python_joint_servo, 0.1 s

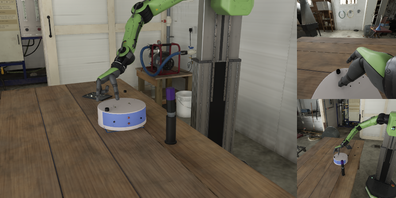R joints -31 62 71 -21 140, 337 -674 140, 56 3 -83, 8 -100 2, 45, tips 15 7 127, 15 90 128, 7 44 72, -10 40 64. Torso joints 839. Base. Camera 1520 -713 508, -94 17 -31, 18 98 -1
arm.servo_j([-0.537, 1.086, 1.238, -0.368, 2.441])
arm.gripper.move(0.045)
arm.move_thumb(0.015, 0.007, 0.127)
arm.move_index(0.015, 0.090, 0.128)
arm.move_middle(0.007, 0.044, 0.072)
arm.move_ring(-0.010, 0.040, 0.064)
torso.move(0.839)
base.move(0.000, 0.000, 0.000)

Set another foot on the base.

arm.servo_j([-0.713, 1.167, 1.431, -0.595, 2.554])
arm.gripper.move(0.015)
arm.move_thumb(0.016, 0.031, 0.125)
arm.move_index(0.016, 0.067, 0.128)
arm.move_middle(0.007, 0.044, 0.069)
arm.move_ring(-0.010, 0.040, 0.061)
